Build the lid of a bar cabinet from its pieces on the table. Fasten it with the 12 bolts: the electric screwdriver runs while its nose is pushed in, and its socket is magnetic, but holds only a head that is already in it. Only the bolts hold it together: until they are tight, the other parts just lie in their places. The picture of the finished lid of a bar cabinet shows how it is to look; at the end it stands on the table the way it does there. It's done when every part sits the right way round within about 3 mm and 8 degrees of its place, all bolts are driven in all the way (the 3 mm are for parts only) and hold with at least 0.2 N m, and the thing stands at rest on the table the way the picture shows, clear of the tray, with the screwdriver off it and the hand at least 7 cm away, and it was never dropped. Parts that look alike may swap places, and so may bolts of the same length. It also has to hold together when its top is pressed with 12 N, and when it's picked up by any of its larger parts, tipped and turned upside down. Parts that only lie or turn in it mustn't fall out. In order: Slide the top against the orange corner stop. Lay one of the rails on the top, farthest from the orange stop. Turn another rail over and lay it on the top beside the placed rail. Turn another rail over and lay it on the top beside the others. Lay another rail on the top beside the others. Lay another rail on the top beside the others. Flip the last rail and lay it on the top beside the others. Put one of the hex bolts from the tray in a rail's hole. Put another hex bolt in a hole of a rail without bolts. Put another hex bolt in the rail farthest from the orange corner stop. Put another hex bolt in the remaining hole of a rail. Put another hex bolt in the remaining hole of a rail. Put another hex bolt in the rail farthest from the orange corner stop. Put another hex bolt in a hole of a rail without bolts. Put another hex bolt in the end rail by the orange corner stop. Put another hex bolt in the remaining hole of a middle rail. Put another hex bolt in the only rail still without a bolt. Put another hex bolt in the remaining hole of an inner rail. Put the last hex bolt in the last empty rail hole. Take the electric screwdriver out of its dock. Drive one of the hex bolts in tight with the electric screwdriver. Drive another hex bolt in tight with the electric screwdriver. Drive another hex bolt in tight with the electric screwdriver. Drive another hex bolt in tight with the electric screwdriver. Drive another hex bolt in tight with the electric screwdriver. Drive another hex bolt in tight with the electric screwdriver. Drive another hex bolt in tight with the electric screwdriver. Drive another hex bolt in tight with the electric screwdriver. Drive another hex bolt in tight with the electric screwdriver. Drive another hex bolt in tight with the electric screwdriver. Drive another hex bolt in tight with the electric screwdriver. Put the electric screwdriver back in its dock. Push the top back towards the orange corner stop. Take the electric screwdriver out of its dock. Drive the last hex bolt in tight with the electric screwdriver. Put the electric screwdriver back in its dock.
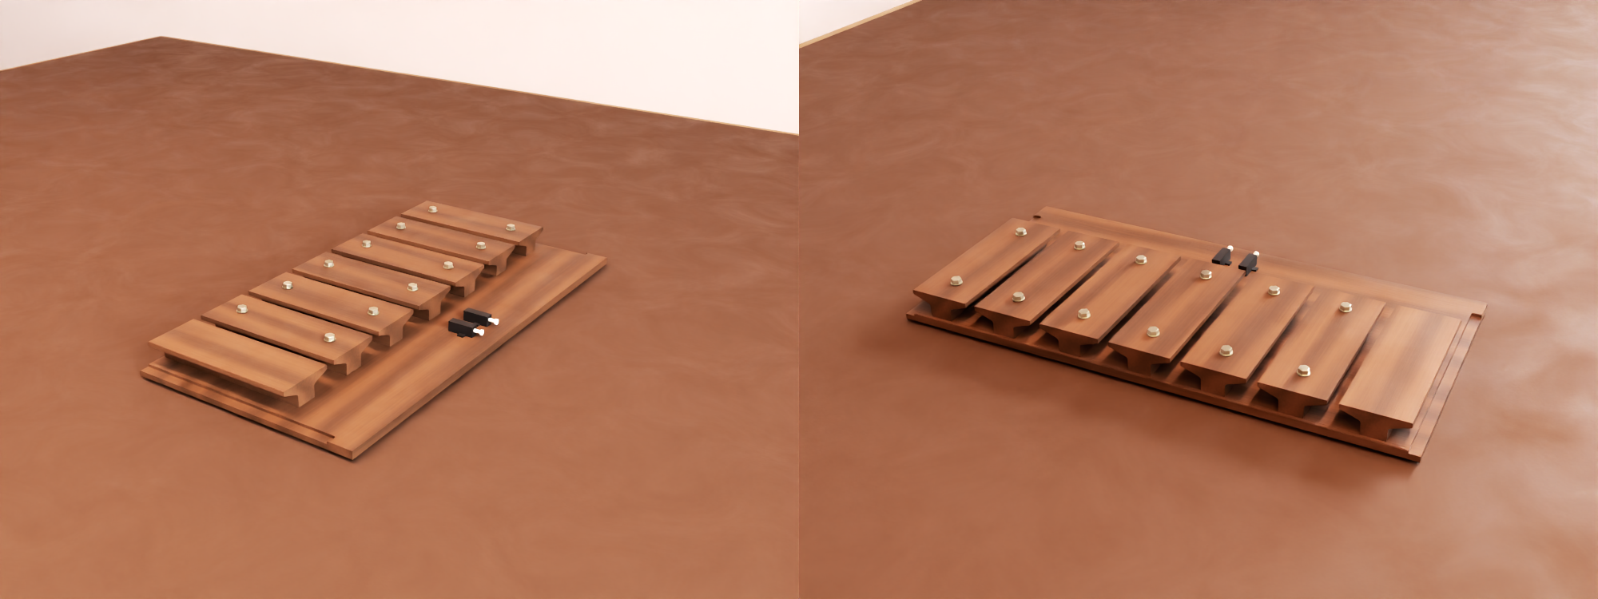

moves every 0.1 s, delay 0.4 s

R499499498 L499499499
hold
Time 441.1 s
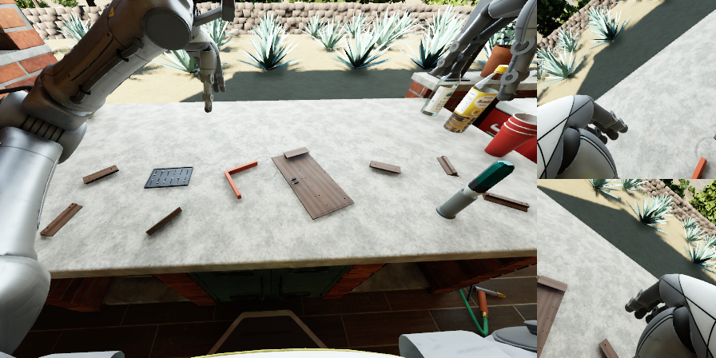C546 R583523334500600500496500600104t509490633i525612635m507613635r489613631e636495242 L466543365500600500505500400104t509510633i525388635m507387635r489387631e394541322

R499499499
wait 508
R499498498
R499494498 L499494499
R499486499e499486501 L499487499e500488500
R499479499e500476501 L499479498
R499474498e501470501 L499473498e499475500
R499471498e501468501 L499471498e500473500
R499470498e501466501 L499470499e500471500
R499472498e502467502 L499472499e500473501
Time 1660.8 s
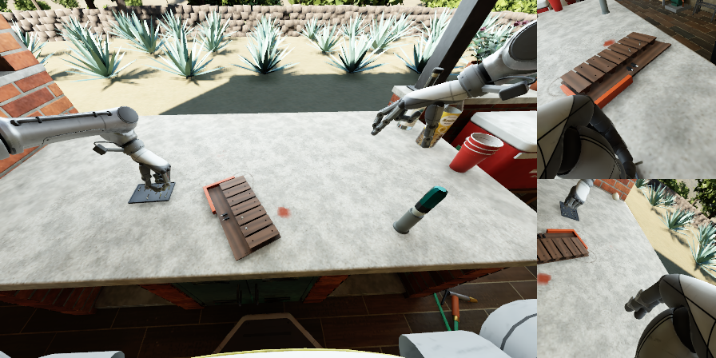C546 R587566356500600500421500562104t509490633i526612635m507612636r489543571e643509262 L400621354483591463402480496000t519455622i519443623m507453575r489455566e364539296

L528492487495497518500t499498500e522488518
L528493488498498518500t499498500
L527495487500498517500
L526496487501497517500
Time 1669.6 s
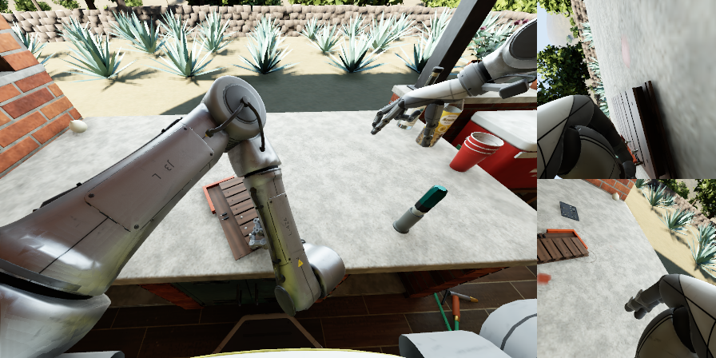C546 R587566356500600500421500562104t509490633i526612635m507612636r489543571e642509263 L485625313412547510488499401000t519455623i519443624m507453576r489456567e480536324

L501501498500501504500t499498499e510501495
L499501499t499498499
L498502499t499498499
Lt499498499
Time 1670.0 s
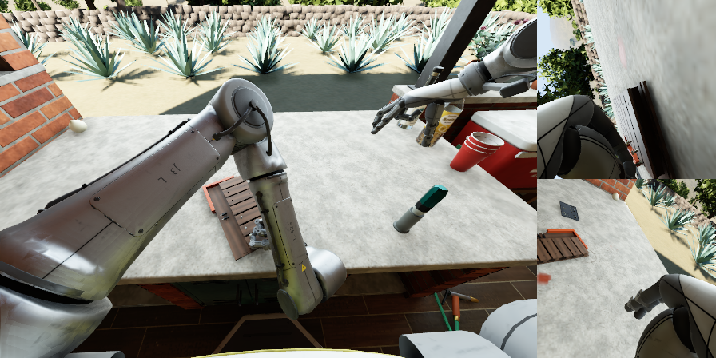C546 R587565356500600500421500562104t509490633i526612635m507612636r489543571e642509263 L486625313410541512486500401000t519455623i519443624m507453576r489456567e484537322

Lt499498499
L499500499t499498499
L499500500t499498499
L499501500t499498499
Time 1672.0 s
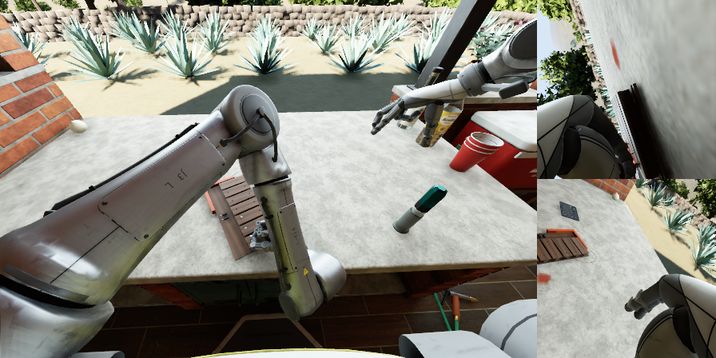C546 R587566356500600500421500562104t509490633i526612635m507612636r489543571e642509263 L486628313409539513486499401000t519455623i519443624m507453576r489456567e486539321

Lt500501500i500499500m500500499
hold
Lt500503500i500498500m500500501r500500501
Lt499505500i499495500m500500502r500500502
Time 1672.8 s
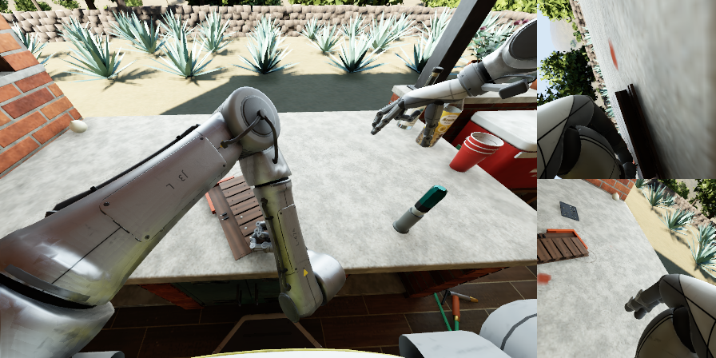C546 R587566356500600500421500561104t509490633i526612635m507612636r489543571e642509263 L486628313409539513486499401000t519456623i519442624m507453576r489456567e486539321

hold
hold
hold
hold
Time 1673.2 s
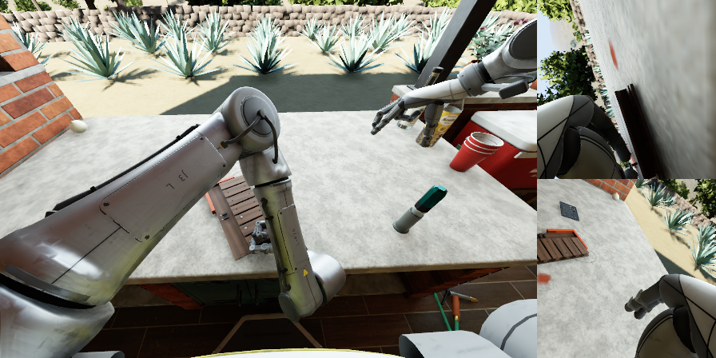C546 R587566356500600500421500562104t509490633i526612635m507612636r489543571e642509263 L486628313409539513486499401002t517463623i519436624m507453579r489456570e486539321

hold
hold
hold
hold
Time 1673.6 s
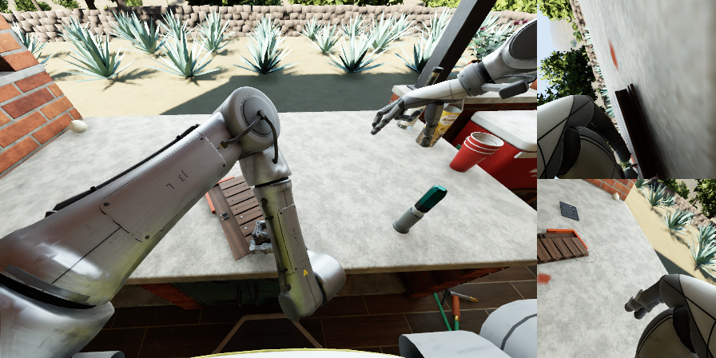C546 R587566356500600500421500562104t509490633i526612635m507612636r489543571e642509263 L486628313409539513486499401002t517463623i519436624m507453580r489456571e486539321

hold
hold
hold
hold
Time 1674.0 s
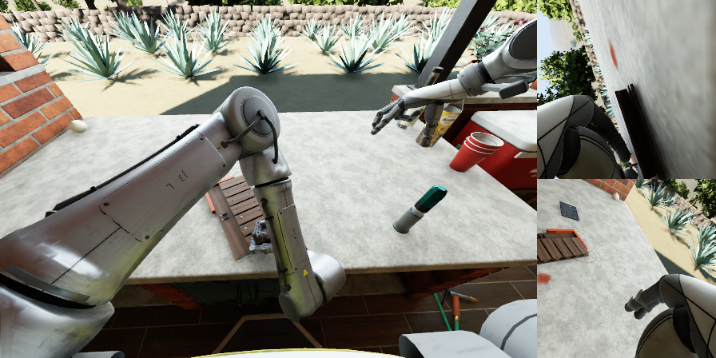C546 R587566356500600500421500562104t509490633i526612635m507612636r489543571e642509263 L486628313409539513486499401002t517463623i519436624m507453580r489456571e486539321

hold
hold
hold
hold
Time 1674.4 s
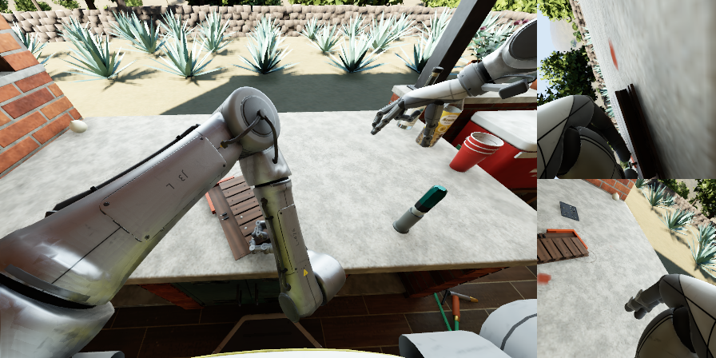C546 R587566356500600500421500562104t509490633i526612635m507612636r489543571e642509263 L486628313409539513486499401002t517463623i519436624m507453580r489456571e486539321

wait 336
L500498498
L501493497
L502488497499500500500
L501482497497499500500
L497481498493498500500t500499500
L491485503488498500500
L486490507485497500500e472478510
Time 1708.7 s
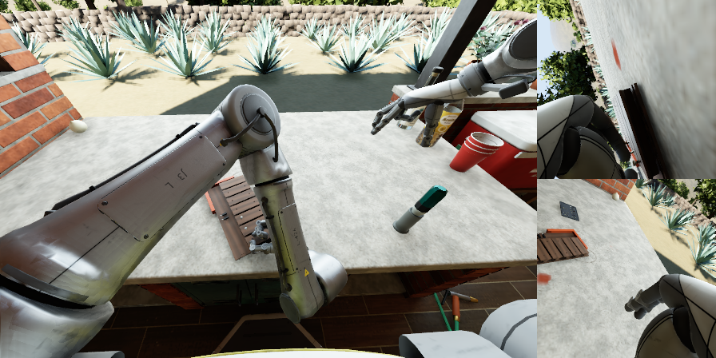C546 R587566356500600500421500562104t509490633i526612635m507612636r489543571e642509263 L486627312409539513486499401002t517463623i519436624m507453580r489456571e487538321

L483493510483496499500e473473507
L483495510482496498500i500501500e470475506
L482496510482496498500
L481495511483497498500e460488508
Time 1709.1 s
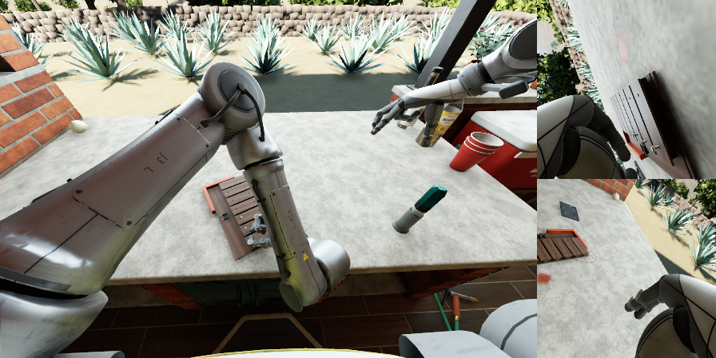C546 R587566356500600500421500562104t509490633i526612635m507612636r489543571e642509263 L484620312409541505488485402002t517462623i519436624m507453580r489456571e480532323

L481495512483497497500e466483504
L482496511482497497500t500499500e468484502
L482497511482498496500
L481498511483498495500
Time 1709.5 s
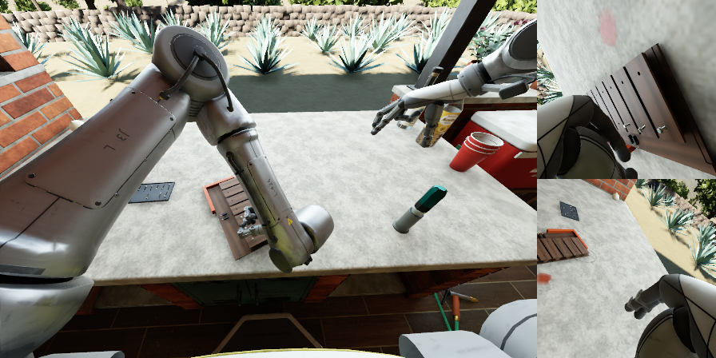C546 R587566356500600500421500562104t509490633i526612635m507612636r489543571e642509263 L477618316410541488493459409001t518462623i519436624m507453580r489456571e466522327

L480497511483498495500
L481497511483499494500
L482497511484499493500
L481498511484499493500
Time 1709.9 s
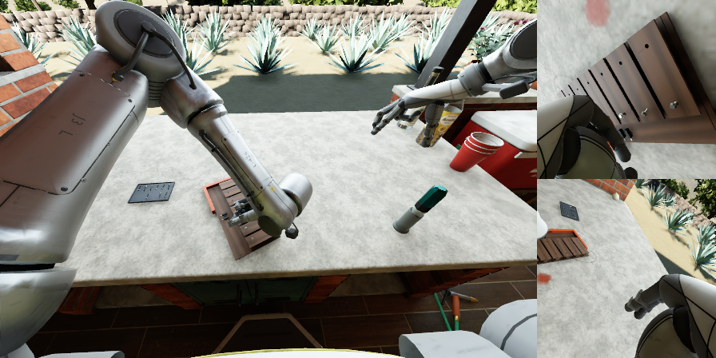C546 R587566356500600500421500562104t509490633i526612635m507612636r489543571e642509263 L469616321413541474493437423000t518461623i519436624m507453580r489456571e450516328

L480498510484500492500
L480498510485500490500
L480498511486500490500
L480499511486501489500
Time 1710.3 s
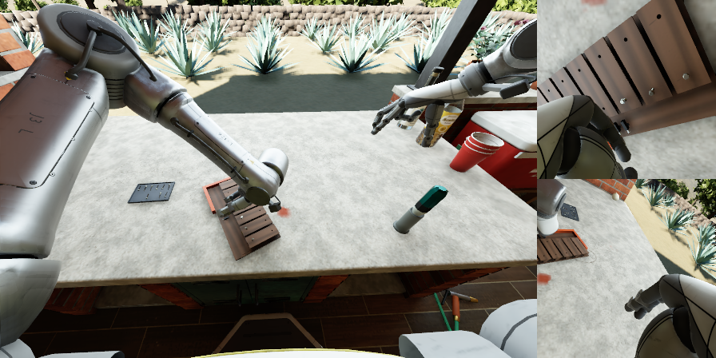C546 R587566356500600500421500562104t509490633i526612635m507612636r489543571e642509262 L462615325417541462488420441000t518461623i519436624m507453580r489456571e433517328

L480499511486501488500e470508493
L479499511487501487500
L478499511489501486500
L477499511490501486500
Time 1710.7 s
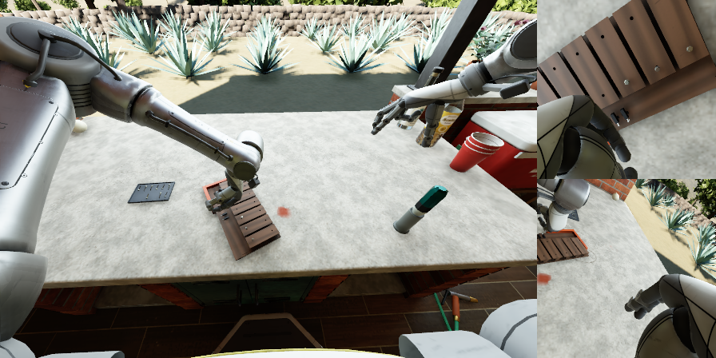C546 R587566356500600500421500562104t509490633i526612635m507612636r489543571e642509262 L454615330423543453475411461000t518461623i519436624m507453580r489456571e416519327

L477499511490501485500
L478499512491501484500
L477499512493501484500
L476500512494501484500
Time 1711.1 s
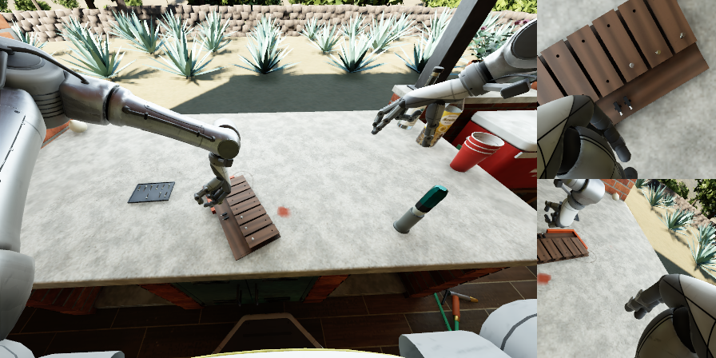C546 R587565356500600500421500562104t509490633i526612635m507612636r489543571e642509262 L445614334431548446456413479000t518461623i519436624m507453580r489456571e402523323

L476500512495501483500e481512490
L476501513497501482500
L475501513499501482500
L474501512500501482500
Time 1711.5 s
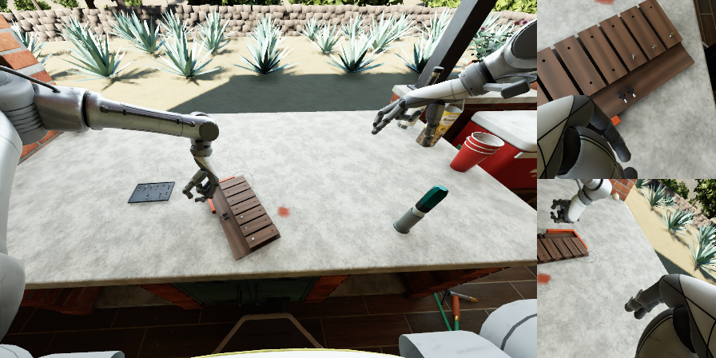C546 R587565356500600500421500561104t509490633i526612635m507612636r489543571e643509262 L436614340443557440435424490000t518461623i519436624m507453580r489456571e390528318

L474500511502500483500
L474501511504499483500
L474502512506499483500e485510488
L473502512508500484500
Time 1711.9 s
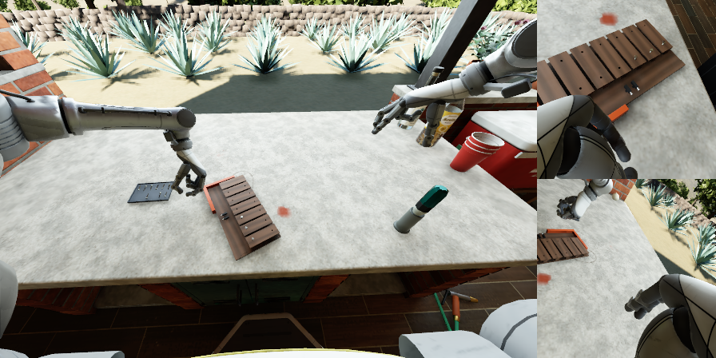C546 R587565356500600500421500562104t509490633i526612635m507612636r489543571e643509262 L427615345457566439419442494000t518461623i519436624m507453580r489456571e381533312

L473502511510500485500
L473503510511499486500
L472504510512498487500
L472504510513498488500
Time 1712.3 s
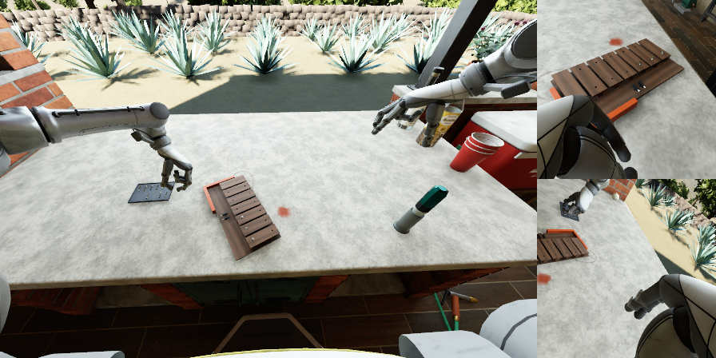C546 R587566356500600500421500562104t509490633i526612635m507612636r489543571e643509262 L416617352479580444406469490000t518461623i519436624m507453580r489456571e373539306

L474504510514499489500
L475504510515498490500e490507488
L475505508515498491500
L479509506513498493500
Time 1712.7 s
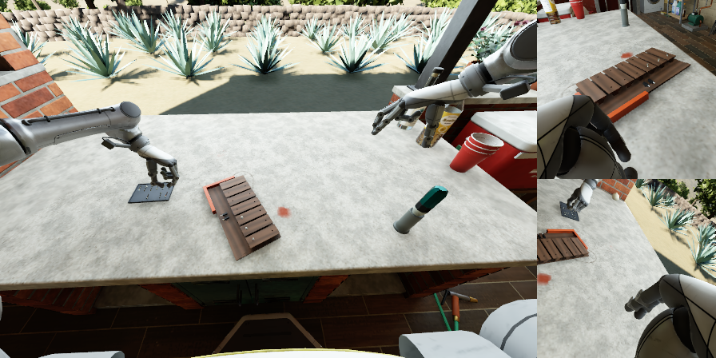C546 R587566356500600500421500561104t509490633i526612635m507612636r489543571e643509262 L405619357498591459402491485000t518461623i519436624m507453580r489456571e366543299

L486516505509499495500
L493519504505499497500
L499515502
L501509500501500500500
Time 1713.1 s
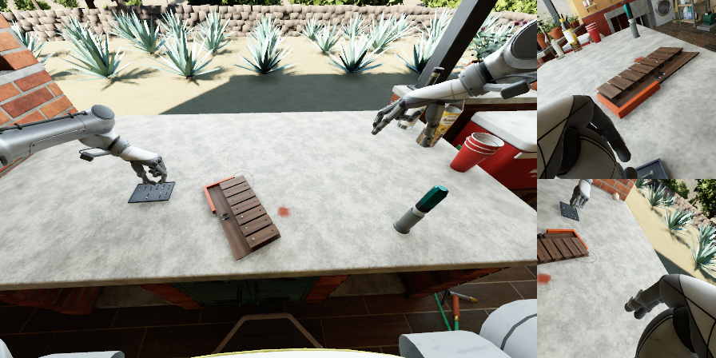C546 R587565356500600500421500562104t509490633i526612635m507612636r489543571e643509262 L394622363513597480402509483000t518461623i519436624m507453580r489456571e361546292

L501503499
hold
hold
hold
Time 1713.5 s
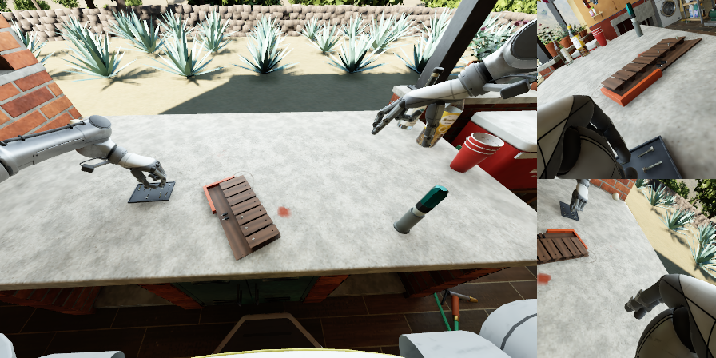C546 R587565356500600500421500562104t509490633i526612635m507612636r489543571e643509262 L392629364517598486403514482000t518461623i519436624m507453580r489456571e360552291

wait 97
L500500498
L501501495
L502503492
L504507489500500499500
L503508490
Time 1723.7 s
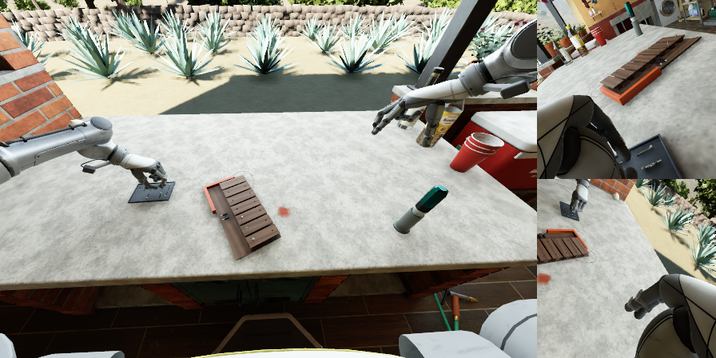C546 R587565356500600500421500562104t509490633i526612635m507612636r489543571e643509262 L392630365517598487403514483000t518461623i519436624m507453580r489456571e360552291

L502505495
L501503498
L500502499
L500502499
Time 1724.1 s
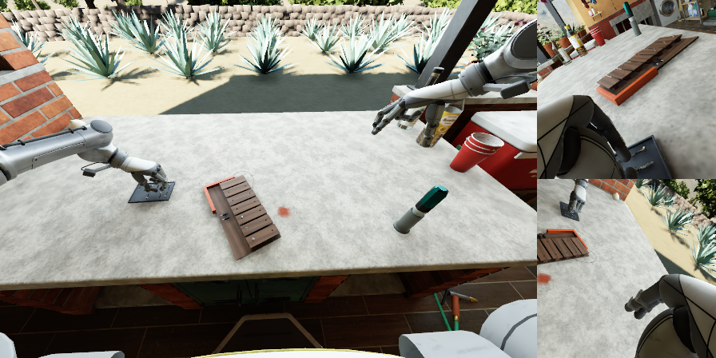C546 R587565356500600500421500561104t509490633i526612635m507612636r489543571e643509262 L393632362517598487403515483000t518461623i519436624m507453580r489456571e359553289

hold
L501500499
Lt501496500i501504500
Lt501495500i501506500
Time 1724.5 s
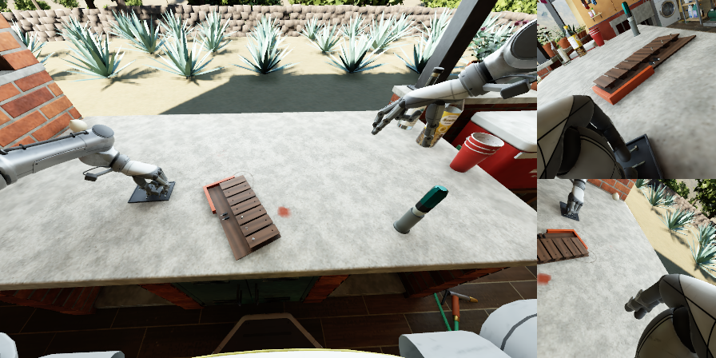C546 R587565356500600500421500562104t509490633i526612635m507612636r489543571e643509262 L393634360517598486403515483000t518461623i519436624m507453580r489456571e359554288

Lt501495500
Lt500499500i500501499
Lt500496499i500504498m500500499r500500499
Lm500500497r500500497
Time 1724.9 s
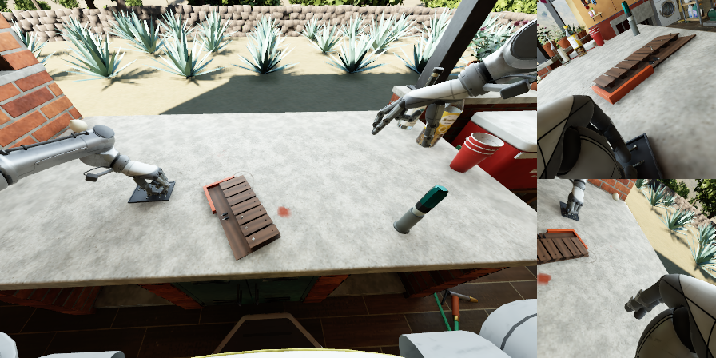C546 R587565356500600500421500562104t509490633i526612635m507612636r489543571e643509263 L393634361517598487403515483000t518459622i519439624m507453580r489456571e359554288

Lm500500496
Lt500497499m500500496r500500497
Lm500500497r500500497
Lm500500497
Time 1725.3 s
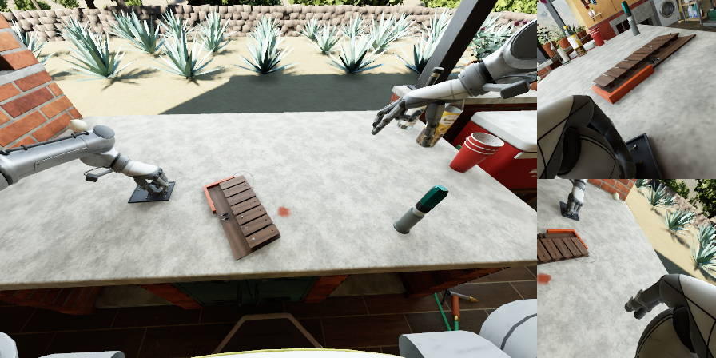C546 R587565356500600500421500561104t509490633i526612635m507612636r489543571e643509262 L393634361517598486403515483000t519455622i520443623m507453579r489456570e359554288

Lr500499498
hold
hold
hold
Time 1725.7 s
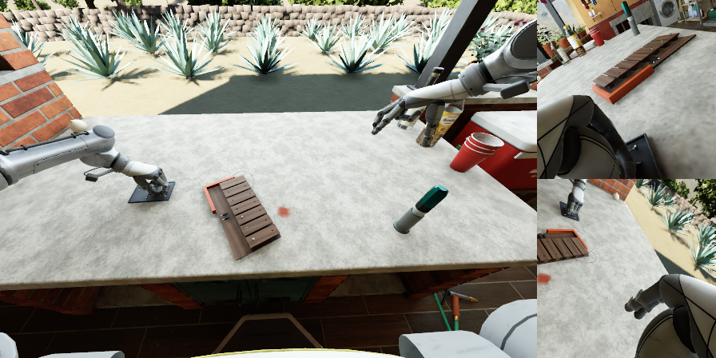C546 R587565356500600500421500562104t509490633i526612635m507612636r489543571e643509262 L393634361517598487403515483000t519455622i520443623m507453574r489456566e359554288

hold
hold
hold
hold
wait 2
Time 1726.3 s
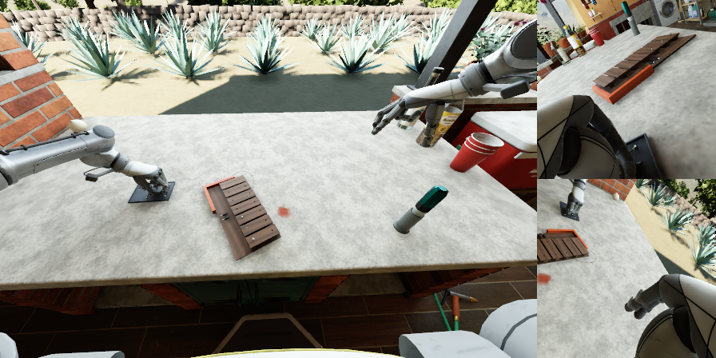C546 R587565356500600500421500562104t509490633i526612635m507612636r489543571e643509262 L393634361517598487403515483000t519455622i520443623m507453573r489455565e359554288

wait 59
Lt500497498
Lt500497498
hold
Lt500497499
hold
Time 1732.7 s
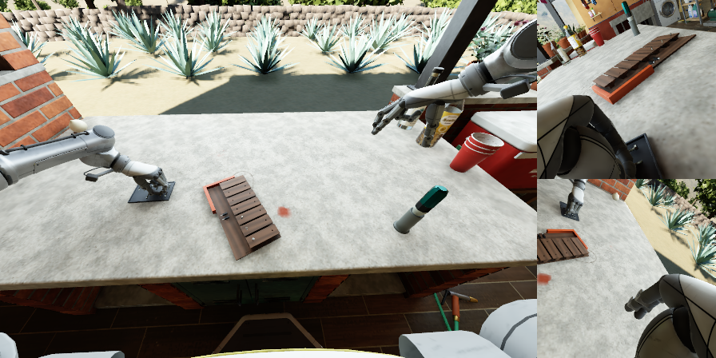C546 R587565356500600500421500562104t509490633i526612635m507612636r489543571e643509262 L393634361517598487403515483000t519455622i520443623m507453573r489455565e359554288

hold
hold
hold
hold
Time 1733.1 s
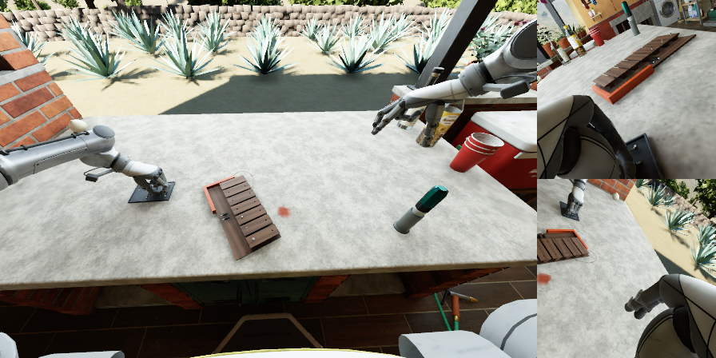C546 R587565356500600500421500561104t509490633i526612635m507612636r489543571e643509262 L393634361517598487403515483000t519455622i520443623m507453573r489455565e359554288

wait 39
Li500501500
hold
hold
hold
Lt500497498
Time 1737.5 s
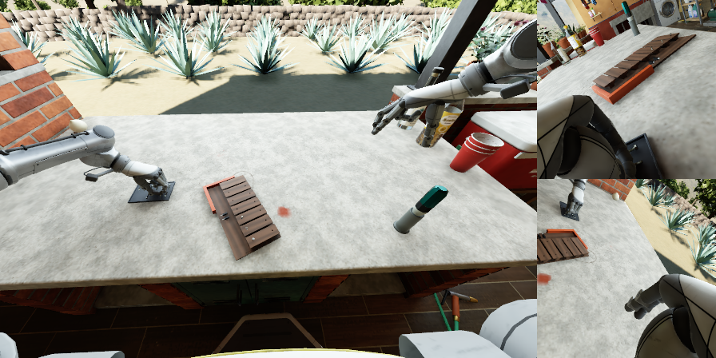C546 R587565356500600500421500562104t509490633i526612635m507612636r489543571e643509262 L393634361517598487403515483000t519455622i520443623m507453573r489455565e359554288

Lt500497498
Lt500497498
hold
Lt500496499
Lt500496499
Lt500496499
Lt500497498
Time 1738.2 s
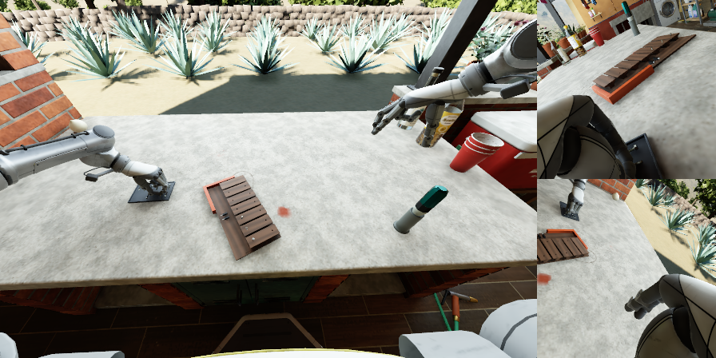C546 R587565356500600500421500562104t509490633i526612635m507612636r489543571e643509262 L393634361517598487403515483000t519455622i520443623m507453573r489455565e359554288

Lt500497498i500502499
Lt500497498
Lt500497499
hold
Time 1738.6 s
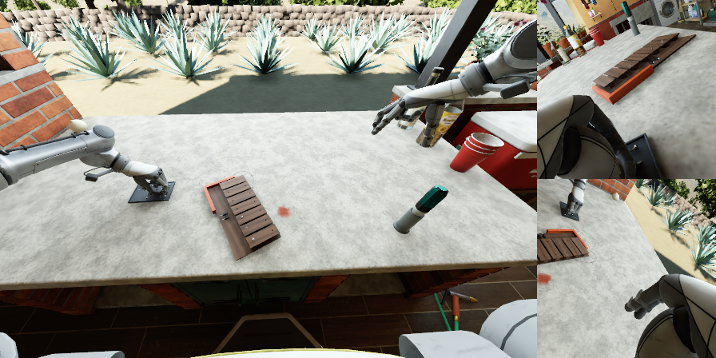C546 R587565356500600500421500562104t509490633i526612635m507612636r489543571e643509262 L393634361517598487403515483000t519455622i520443623m507453573r489455565e359554288

hold
hold
hold
hold
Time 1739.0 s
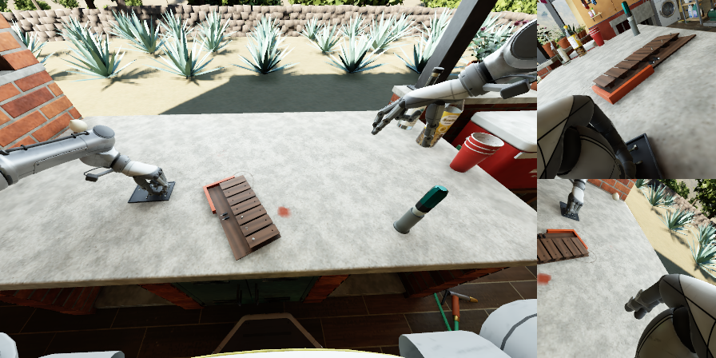C546 R587565356500600500421500562104t509490633i526612635m507612636r489543571e643509262 L393634361517598487403515483000t519455622i520443623m507453573r489455565e359554288

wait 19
L500498499t500497499i500501500e503497504
Re499499503 L500493499
L504486498t500498499m500500501r500500501e499492499
Re499504502 L511479496501501501500t500498499i500501500
L521476494504502502500t500498499m499500502
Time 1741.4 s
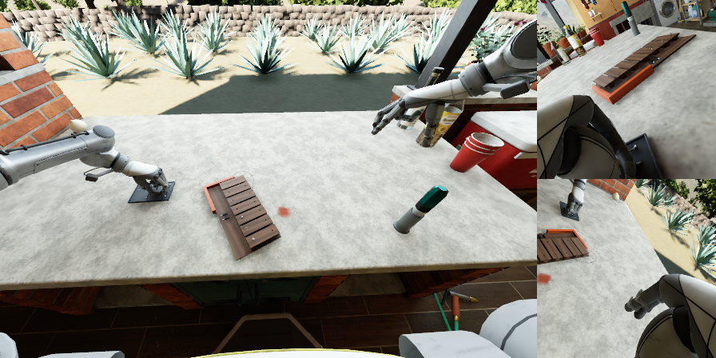C546 R587566356500600500421500562104t509490633i526612635m507612636r489543571e643509262 L393634361517598486403515483000t519455622i520443623m507453573r489455565e359554288

L534483490507502503500r500500501e494484490
L543486489510503503500t500498499
L547489487511503503500
L548490487511503502500m500500501r500501501e498487495
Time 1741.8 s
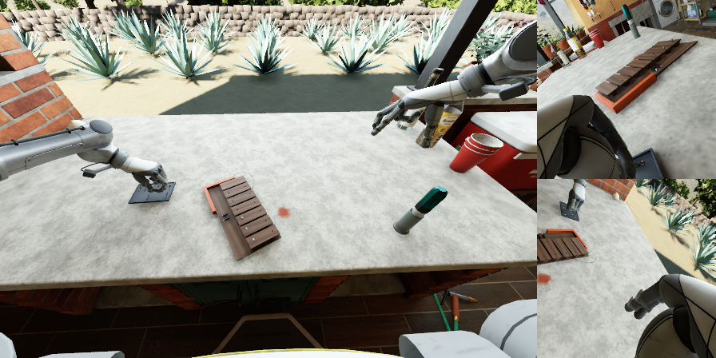C546 R587566356500600500421500562104t509490633i526612635m507612636r489543571e643509262 L397628360516598488402514484000t519455622i519443624m507453574r489455566e358550287

L549492487512503502500
L550493487514503503500t500499500
L550493488516503502500i501502499
L547493489516503501500e504492506
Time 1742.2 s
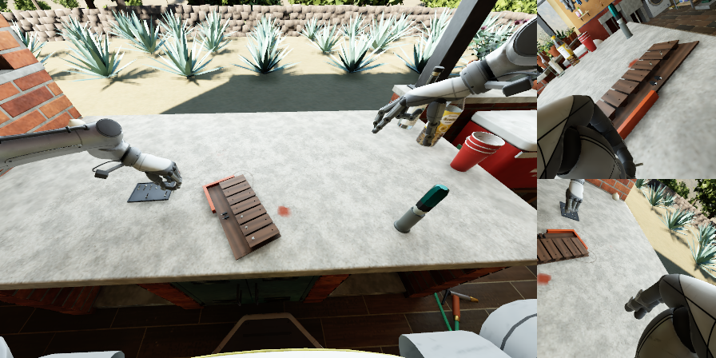C546 R587565356500600500421500562104t509490633i526612635m507612636r489543571e643509262 L415622356510599501401510489000t519455622i519443624m507453575r489455567e355542282

L544494488516503501500
L543496487516504501500i500502499e501517505
Re499500502 L543498486517504500500
L542500487518503500500
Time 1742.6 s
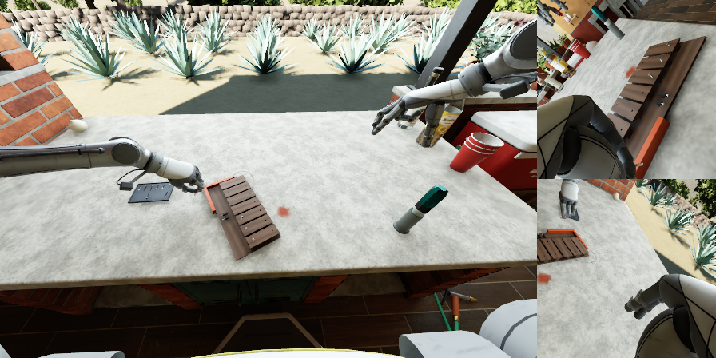C546 R587566356500600500421500561104t509490633i526612635m507612636r489543571e643509263 L433620352507598519400508495000t519455622i520443624m507454575r489456567e355538282

L541499488518502500500
L539501489519502500500
L537500489519502499500
L536501489519502499500
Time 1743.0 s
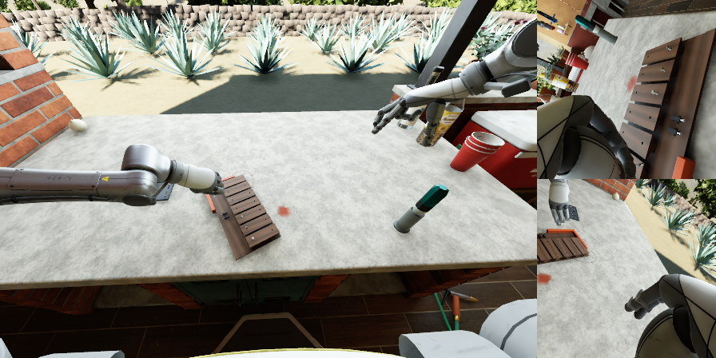C546 R587565356500600500421500562104t509490633i526612635m507612636r489543571e643509263 L452618348505591540400505502000t519455622i520443624m507453575r489456567e356543284

L534503490519502500500
L532504491519502500500
L531505491518502500500
L529507491516502500500
